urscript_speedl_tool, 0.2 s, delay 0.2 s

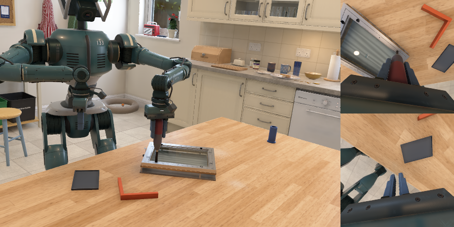R -323 433 1238, 0 100 0, 15 0 -99, 10. L -16 449 1241, 0 100 -1, -93 0 -37, 35. Base. Camera 614, 2 28 96, 100 -7 0

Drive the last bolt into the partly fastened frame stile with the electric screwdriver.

speedl(in_tool([0.000, 0.000, 0.000, 0.00, 0.00, 0.00]), a=5) # right
rq_move(232) # right
speedl(in_tool([0.000, 0.000, 0.000, 0.00, 0.00, 0.00]), a=5) # left
rq_move(253) # left
set_base([0.000, 0.000, 0.00])
